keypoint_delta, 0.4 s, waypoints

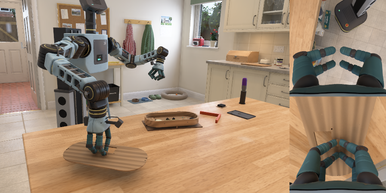R -153 392 739, 2 100 2, -27 2 -96, 1, tips 18 -7 130, 19 10 131, -19 8 129, -19 -1 128. L 80 295 1626, -24 94 -24, -71 0 70, 8, tips 19 12 109, 19 -12 109, -19 -12 109, -19 12 109. Base. Camera 1228, 1 25 97, 100 -2 0

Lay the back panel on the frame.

R600489610496500494504499502t500526484i500459465m500465473r500532472 L500500500497500503504500496t500500500i500500500m500500500r500500500 B500500500
